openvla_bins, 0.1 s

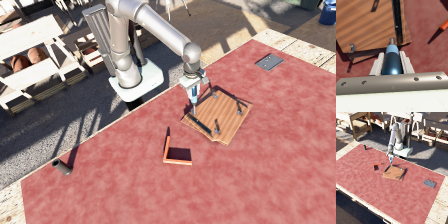R 122 -84 872, 15 63 77, -81 52 -27, 32. Base. Camera 808, -15 -62 -77

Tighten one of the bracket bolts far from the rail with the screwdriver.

128 128 128 128 128 128 3 128 128 128
